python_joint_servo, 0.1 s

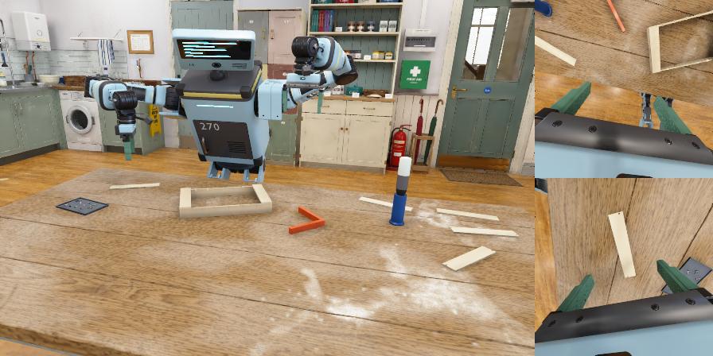R joints 138 53 -106 116 98 -84 124, 465 -246 142, 0 -1 -100, 89 46 0, 110. L joints 21 116 33 107 121 -101 30, 399 420 339, 0 0 -100, 0 -100 0, 110. Torso joints 349. Base. Camera 1670 596 491, -93 -22 -31, -23 97 2
right.servo_j([2.411, 0.917, -1.845, 2.018, 1.717, -1.465, 2.165])
right.gripper.move(0.110)
left.servo_j([0.363, 2.018, 0.579, 1.862, 2.110, -1.771, 0.519])
left.gripper.move(0.110)
torso.move(0.349)
base.move(0.000, 0.000, 0.000)

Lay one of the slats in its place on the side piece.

right.gripper.move(0.070)
